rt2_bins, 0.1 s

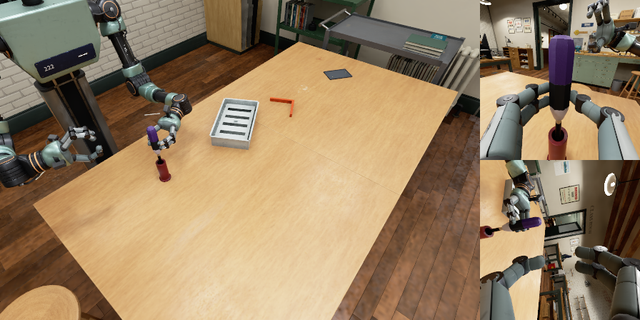R 583 -155 314, 35 94 4, 11 -8 99, 40, tips 0 -29 129, 12 28 131, -12 28 131. L 593 18 187, 40 -91 -6, -91 -40 -1, 24, tips 0 21 145, 12 -21 146, -12 -21 146. Base. Camera 1317 -348 877, -45 52 -72, 76 65 -1

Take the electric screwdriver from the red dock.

0 128 128 128 128 128 128 173 128 128 128 128 128 128 128 128 128 128 128 139 128 128 128 235 128 128 129 128 128 128 128 128 128 128 128 128
